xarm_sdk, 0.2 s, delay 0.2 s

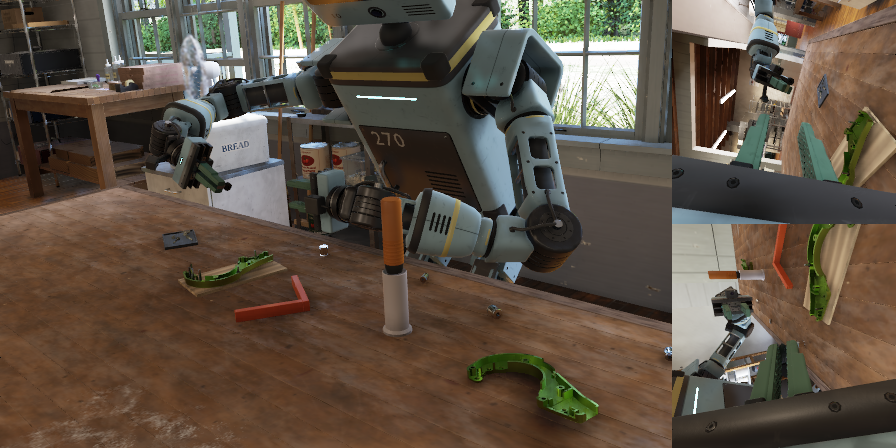R 454 -261 919, -1 91 -42, 23 -40 -89, 8. L 438 -13 928, 0 -100 -1, 0 1 -100, 33. Base. Camera 1270 982 1264, -65 -70 -30, -71 70 -7
right.set_servo_cartesian([453.6, -260.7, 918.8, -115.3, -11.6, 6.3])
right.set_gripper_position(63)
left.set_servo_cartesian([438.4, -13.3, 927.9, -90.6, 0.1, 179.8])
left.set_gripper_position(253)
base.move(0.0, 0.0, 0.0)

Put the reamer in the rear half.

right.set_servo_cartesian([460.2, -164.3, 930.2, -97.1, -3.5, 0.8])
right.set_gripper_position(0)
left.set_servo_cartesian([438.6, -13.2, 927.8, -90.6, 0.0, 179.9])
